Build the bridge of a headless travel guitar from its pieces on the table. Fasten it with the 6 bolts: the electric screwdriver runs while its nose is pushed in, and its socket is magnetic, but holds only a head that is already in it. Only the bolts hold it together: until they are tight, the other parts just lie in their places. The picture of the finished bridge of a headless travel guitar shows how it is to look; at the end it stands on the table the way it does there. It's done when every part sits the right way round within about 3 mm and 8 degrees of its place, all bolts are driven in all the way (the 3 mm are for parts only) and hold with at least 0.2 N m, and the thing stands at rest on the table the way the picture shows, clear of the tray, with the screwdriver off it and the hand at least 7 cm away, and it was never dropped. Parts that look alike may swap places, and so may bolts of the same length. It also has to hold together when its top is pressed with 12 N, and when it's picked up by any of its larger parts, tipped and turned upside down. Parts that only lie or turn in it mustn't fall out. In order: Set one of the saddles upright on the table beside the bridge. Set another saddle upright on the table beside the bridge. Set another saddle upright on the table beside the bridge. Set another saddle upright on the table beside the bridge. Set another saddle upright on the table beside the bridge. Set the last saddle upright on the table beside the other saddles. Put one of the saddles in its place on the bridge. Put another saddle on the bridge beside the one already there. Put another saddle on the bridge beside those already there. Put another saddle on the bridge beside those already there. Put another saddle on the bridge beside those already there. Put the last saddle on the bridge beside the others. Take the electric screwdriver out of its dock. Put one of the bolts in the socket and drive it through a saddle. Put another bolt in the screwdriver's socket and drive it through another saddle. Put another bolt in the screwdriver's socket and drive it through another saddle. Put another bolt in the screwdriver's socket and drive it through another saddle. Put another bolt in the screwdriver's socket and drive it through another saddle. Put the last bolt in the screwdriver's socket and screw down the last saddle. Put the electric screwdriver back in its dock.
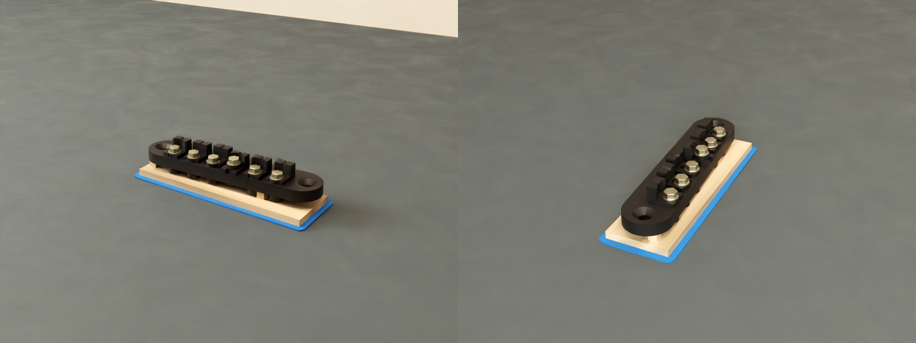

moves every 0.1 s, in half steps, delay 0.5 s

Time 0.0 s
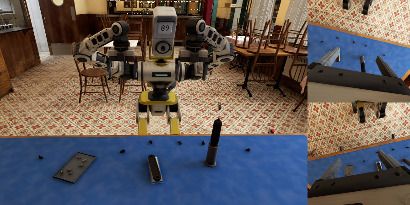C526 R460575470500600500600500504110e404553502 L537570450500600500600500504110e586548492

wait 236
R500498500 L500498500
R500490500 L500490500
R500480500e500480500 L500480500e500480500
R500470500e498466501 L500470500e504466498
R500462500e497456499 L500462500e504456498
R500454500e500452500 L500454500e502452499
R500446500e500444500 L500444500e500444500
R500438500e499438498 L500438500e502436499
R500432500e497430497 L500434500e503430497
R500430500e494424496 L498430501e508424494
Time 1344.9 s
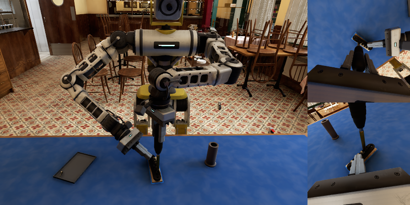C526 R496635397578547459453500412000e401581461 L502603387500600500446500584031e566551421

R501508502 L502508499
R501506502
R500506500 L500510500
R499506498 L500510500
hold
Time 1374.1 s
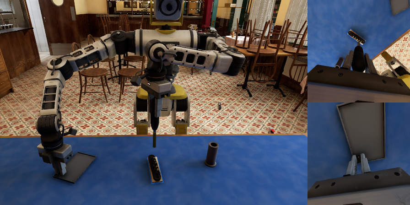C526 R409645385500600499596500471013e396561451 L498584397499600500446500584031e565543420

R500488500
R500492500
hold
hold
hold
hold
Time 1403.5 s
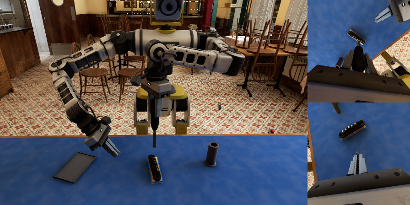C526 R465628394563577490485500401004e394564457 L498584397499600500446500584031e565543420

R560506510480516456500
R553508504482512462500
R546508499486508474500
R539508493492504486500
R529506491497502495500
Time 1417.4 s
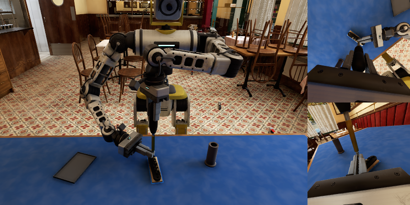C526 R498630396588512454453500412004e414599480 L497587396499600500446500584031e564544420

L500506500
R502496499499500498509 L502508499
L503508501
R500496500 L503508501
L500508500
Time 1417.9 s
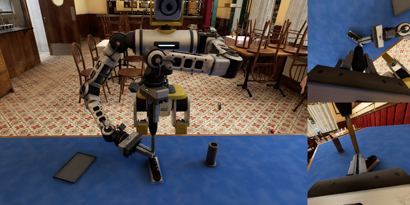C526 R498630396588513454453500412004e414599479 L497589396500600500446500584031e564545420

L500510500
hold
hold
hold
hold
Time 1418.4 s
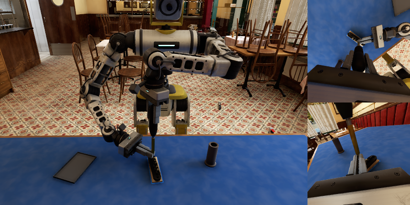C526 R498630396588513454453500412004e414599479 L497590396499600500446500584031e565546420

hold
hold
hold
hold
hold
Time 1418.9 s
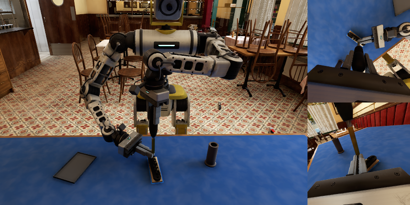C526 R498630396588513453453500412004e414599480 L497591396500600500446500584031e564546420

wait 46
R500498500500500500514
R500498500500500500505
hold
R499504503500500500497
R500502500500500500497
L500494500
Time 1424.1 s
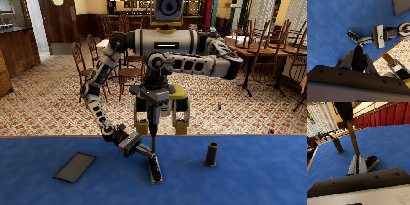C526 R498630396588513454453500412004e414599480 L497591396500600500446500584031e564546420

L501490497
R498504501500500500509 L503488497
L508486494
R499506503501500502509 L517490488
R499504503 L521498479
R497502499501500502497 L518510467
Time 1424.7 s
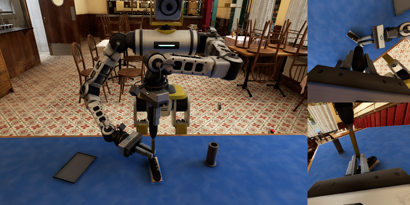C526 R498629396588512454453500412011e414599479 L497591396499600500446500584031e565546420

R495506498503500505500 L515520456
R494512496505500511500 L512524459e496496500
R492516497507500515503 L511522471e503462497
R488518499510500517500 L508512483498498501500e505456497
R487518500511500519500e466462465
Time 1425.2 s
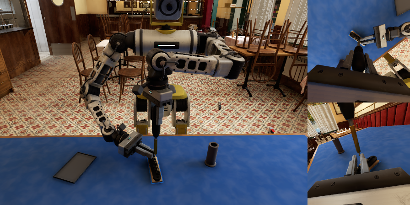C526 R498630396588513454453500412011e414599479 L500590393499600500446500584031e566546420

R490512498506500513500
hold
hold
hold
hold
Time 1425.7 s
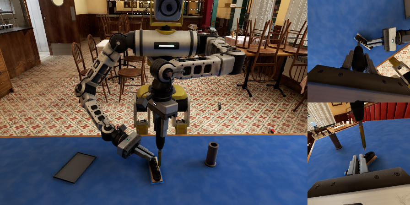C526 R496633395586524455453501412007e410594475 L503595384499600500446500584031e566541420

hold
hold
hold
hold
hold
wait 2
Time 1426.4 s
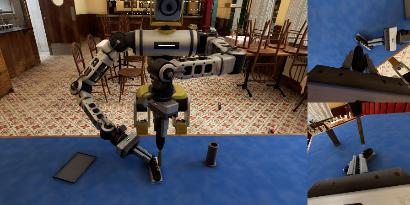C526 R495635395584530455453500412007e407591472 L503595384499600499445500584031e567541420

hold
hold
hold
hold
hold
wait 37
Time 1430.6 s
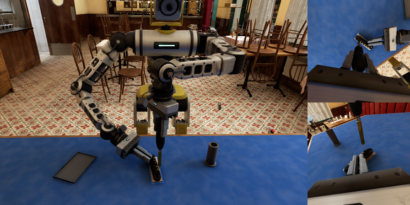C526 R495635395584530455453500412007e407592472 L503595384499600499445500584031e567541420

hold
hold
hold
hold
hold
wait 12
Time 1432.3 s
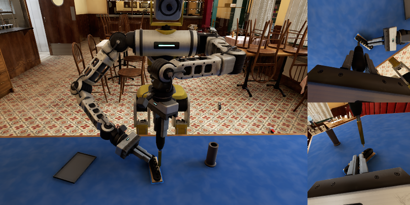C526 R495635395584530455453500412007e407592472 L503595384499600499445500584031e567541420

hold
hold
hold
hold
hold
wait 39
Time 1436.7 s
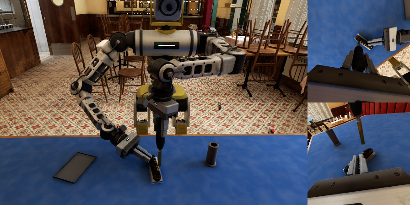C526 R495635395584530455453500412007e407592472 L503595384499600499445500584031e567541420

hold
hold
hold
hold
hold
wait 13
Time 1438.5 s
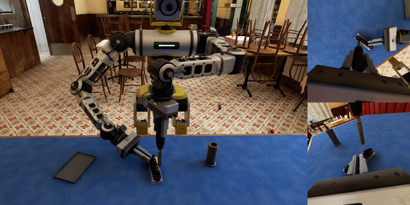C526 R495635395584530455453500412007e407592472 L503595384499600499445500584031e567541420

hold
hold
hold
hold
hold
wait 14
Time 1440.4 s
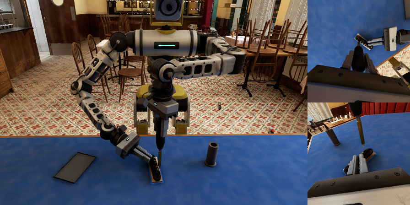C526 R495635395584530455453500412007e407592472 L503595384499600499445500584031e567541420

hold
hold
hold
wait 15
L499498498
L501498497e498492501
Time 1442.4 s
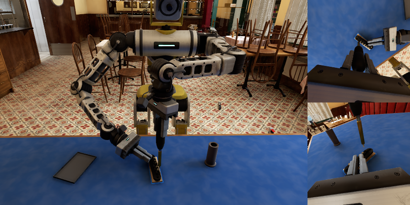C526 R495635395584530455453500412007e407592472 L503595384499600499445500584031e567541420

Re499496498 L501498497
Le500496500
hold
hold
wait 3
Le500490500
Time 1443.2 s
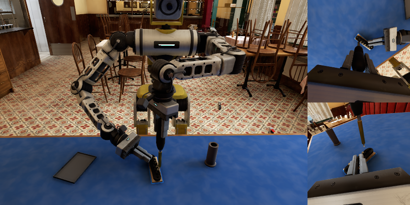C526 R495635395584530456453500412007e407591472 L504596384499600500445500584031e566541420

hold
L500498500
hold
hold
hold
hold
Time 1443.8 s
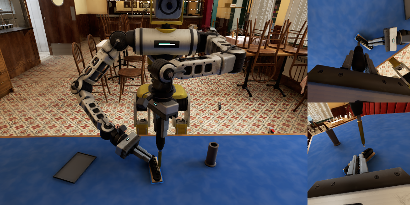C526 R495635395584530456453500412007e408590472 L504595383499600500445500584031e566540420

hold
hold
hold
hold
hold
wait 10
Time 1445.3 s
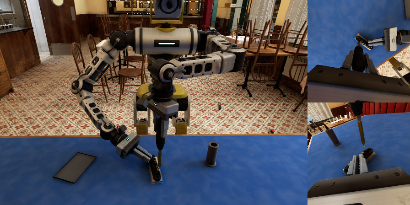C526 R495635395584530455453500412007e408590472 L504595383499600499445500584031e566539420

hold
hold
hold
hold
hold
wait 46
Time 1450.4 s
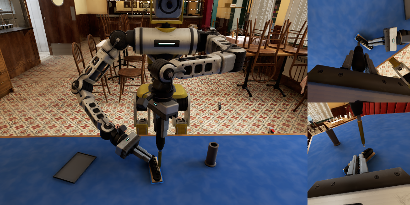C526 R495635395584530455453500412007e408590472 L504595383499600499445500584031e566539420

hold
hold
hold
hold
hold
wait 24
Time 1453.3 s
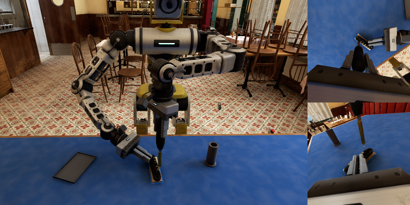C526 R495635395584530455453500412007e408590472 L504595383499600499445500584031e566539420

hold
hold
hold
hold
hold
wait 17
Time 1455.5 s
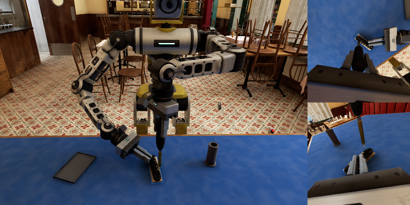C526 R495635395584530455453500412007e408590472 L504595383499600499445500584031e566539420

hold
hold
hold
hold
hold
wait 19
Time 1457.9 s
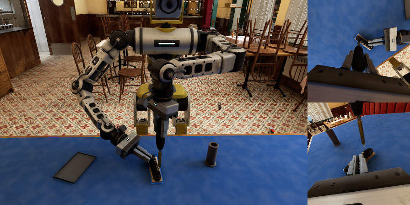C526 R495635395584530455453500412007e408590472 L504595383499600499445500584031e566539420

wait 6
Le497490499
Re495502498 L499500498500498500500
L498502496
L501504497
L501500497
L502504499
L500504500
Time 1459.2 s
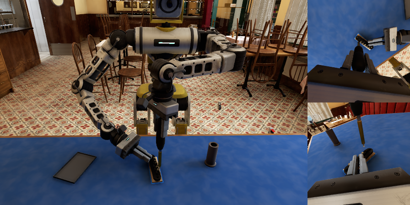C526 R495635395584530455453500412007e408590472 L504595383499600499445500584031e566539420

L499502503
L499500503
hold
hold
hold
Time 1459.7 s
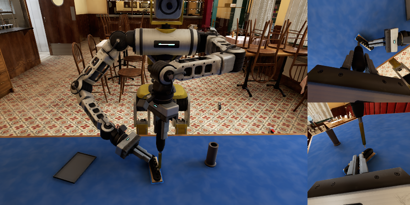C526 R495635395584530455453500412007e407591472 L504597383499600499445500583031e566540420

hold
hold
hold
hold
hold
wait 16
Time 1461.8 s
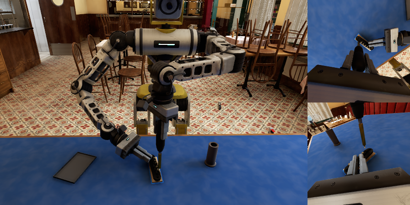C526 R495635395584530455453500412007e407591472 L504597383499600499445500583031e566540420

hold
hold
hold
hold
hold
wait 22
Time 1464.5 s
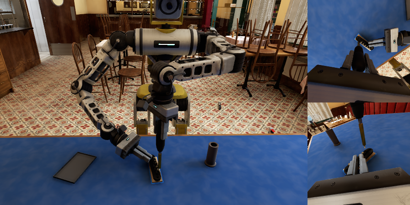C526 R495635395584530455453500412007e407591472 L504597383499600499445500583031e566540420

hold
hold
hold
hold
hold
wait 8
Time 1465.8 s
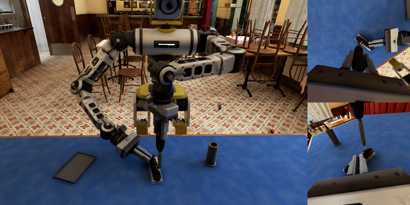C526 R495635395584530455453500412007e407591472 L504597383499600499445500583031e566540420

hold
hold
hold
hold
hold
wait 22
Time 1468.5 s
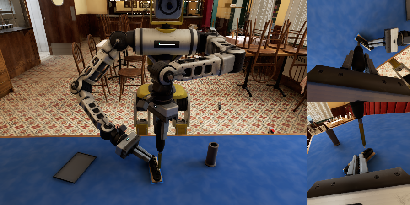C526 R495635395584530455453500412007e407591472 L504597383499600499445500583031e566540420

hold
hold
hold
hold
hold
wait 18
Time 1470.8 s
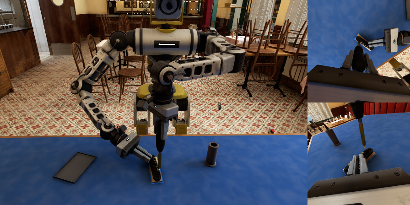C526 R495635395584530455453500412007e407591472 L504597383499600499445500583031e566540420

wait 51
L498500501
hold
L500502500
L500504500
L500504500
L500502500
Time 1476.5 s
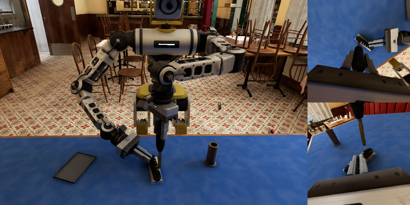C526 R495635395584530455453500412007e407591472 L504597383499600499445500583031e566540420

L500504500
L498504501
L499504503
L501504502
L500504500
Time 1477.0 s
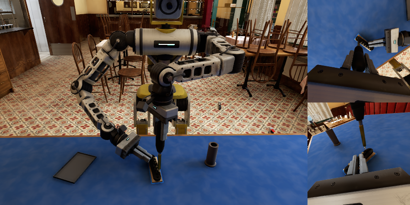C526 R495635395584530455453500412007e407591472 L503598383499600499445500583031e566541420

L500502500
L500502500
hold
L500500500
L500500500
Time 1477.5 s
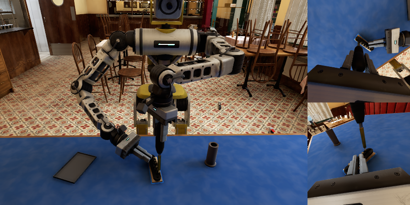C526 R495635395584530455453500412007e407591472 L503600383499600499445500583031e566541420

hold
hold
L500500500
hold
L500502500
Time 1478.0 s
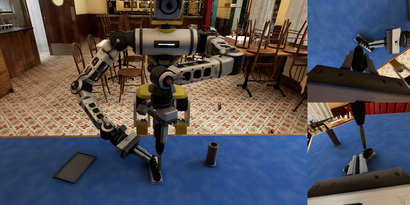C526 R495635395584530455453500412007e407591472 L503601383499600499445500583031e566542420

hold
L500502500
L500502500
L498502501e497492499
L498502501
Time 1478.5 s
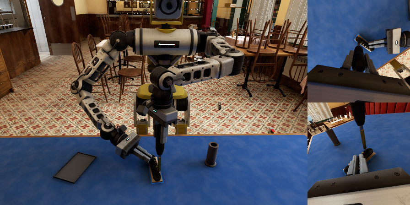C526 R495635395584530455453500412007e407591472 L503601383499600499445500583031e566542420

hold
L500502500e498490501
Re501498502
L500502500e500496500
R500500500 L500498500
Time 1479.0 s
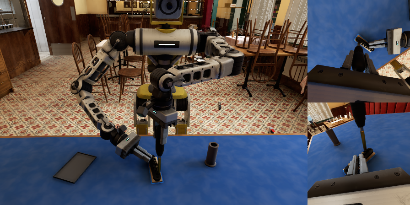C526 R495635395584530455453500412007e407591472 L503602383499600500445500583031e565542420

hold
hold
hold
hold
hold
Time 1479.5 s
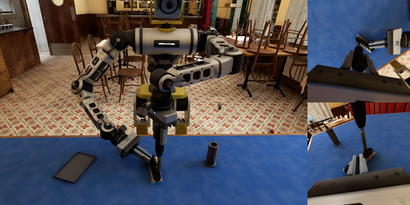C526 R495635395584530456453500412007e408591472 L503603383499600499445500583031e565541420

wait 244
R500500500500500500497
R502500499502500504500 L500502500497498499500e498492501
R502500499505500511500e485472472 L500504500
R506500499508500516500 L502508499e497498499
R507504497511500519500e469440424 L501510497
R507498490511500519500 L501510497e497492499
R505504487508500512500
R510500482503500505500 L502508499
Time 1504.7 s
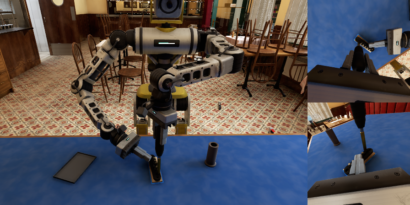C526 R495635395584531456453500412000e408589472 L503603383499600499444500583031e565540420

R515504484
R512500483
R509506491
R503510497
R502508499
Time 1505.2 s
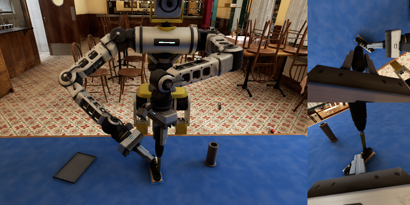C526 R497634393578546458453500412000e403575455 L503603383499600499444500583031e565539420

R502506499
R501506497 L501510497
R500506500
L502510499
R500502500
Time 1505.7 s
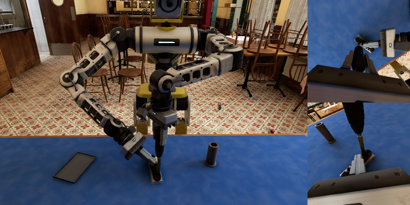C526 R500636390578547459453500412000e406575451 L503604383499600499444500583031e565539420

L502510499
hold
hold
L502510499
hold
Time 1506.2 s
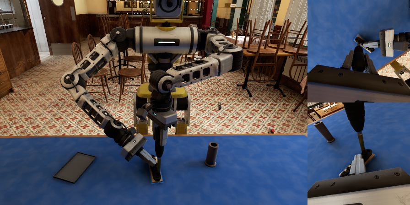C526 R500637390578547459453500412000e407577452 L503604383499600499444500583031e565539420

hold
hold
L502510499
hold
L502510499
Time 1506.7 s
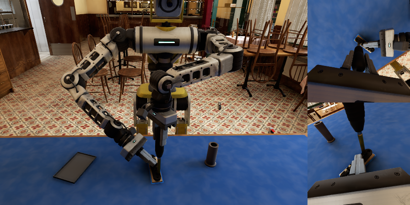C526 R500637390578547459453500412000e407577452 L503604383499600499444500583031e565539420

hold
L502510499
hold
hold
L501510497
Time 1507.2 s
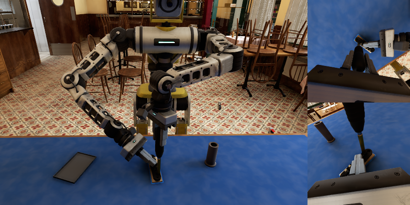C526 R500637390578547459453500412000e407577452 L503604383499600499444501583031e565539420

hold
hold
L502510499e500496500
hold
hold
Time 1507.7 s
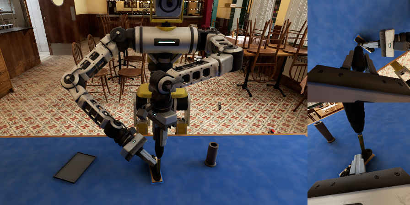C526 R500637390578547459453500412000e407577452 L503604383499600499444501583031e565539420

L502510499
hold
hold
hold
hold
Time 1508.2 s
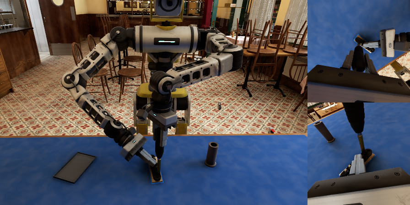C526 R500637390578547459453500412000e407577453 L503605383499600499443500582031e565538420

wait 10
L502506499
L503504497e503512501
L503498497
L502492499e500490500
Re501502502 L500486500
L500480500e499484498
L499482498
